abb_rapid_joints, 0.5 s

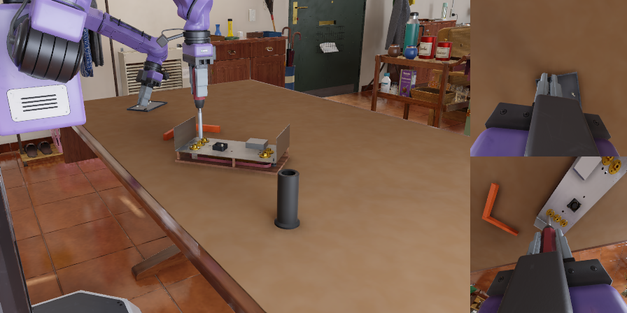R joints 158 -7 27 108 11 -58 49, 437 -59 931, 0 0 -100, -4 -100 0, 28. L joints 119 60 29 76 -23 -103 -129, 436 477 794, -41 -16 -90, -34 94 -1, 7. Torso joints 662. Base. Camera -7 -1072 1155, 45 82 -35, 88 -48 -2
T_ROB_R: MoveAbsJ [158.3,-7.0,27.0,107.8,10.7,-58.3,48.9], vmax, fine, tool0;
T_ROB_R: g_MoveTo 28.3;
T_ROB_L: MoveAbsJ [118.8,59.8,29.2,75.6,-22.9,-103.5,-128.9], vmax, fine, tool0;
T_ROB_L: g_MoveTo 6.7;
Set_torso [661.8];
Set_base [0.0,0.0,0.0];

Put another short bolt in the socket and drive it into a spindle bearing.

T_ROB_R: MoveAbsJ [158.5,-6.7,26.8,108.5,10.4,-57.6,48.5], vmax, fine, tool0;
T_ROB_R: g_MoveTo 0.0;
T_ROB_L: MoveAbsJ [118.9,59.9,29.2,75.6,-23.0,-103.5,-128.9], vmax, fine, tool0;
T_ROB_L: g_MoveTo 8.4;
